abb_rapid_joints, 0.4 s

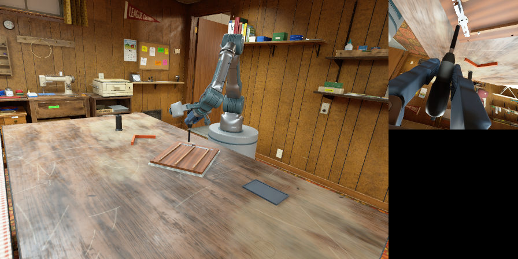R joints -27 25 114 -42 78 146, 441 28 917, -8 -77 -63, 99 -11 0, 30. Torso joints 54. Base. Camera 1184 916 1213, -64 -72 -28, -76 65 7
MoveAbsJ [-27.0,24.7,114.4,-41.5,78.2,146.3], vmax, fine, tool0;
g_MoveTo 30.1;
Set_torso [54.2];
Set_base [0.0,0.0,0.0];

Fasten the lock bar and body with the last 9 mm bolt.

MoveAbsJ [-27.0,25.3,114.4,-41.6,77.7,146.8], vmax, fine, tool0;
g_MoveTo 21.4;
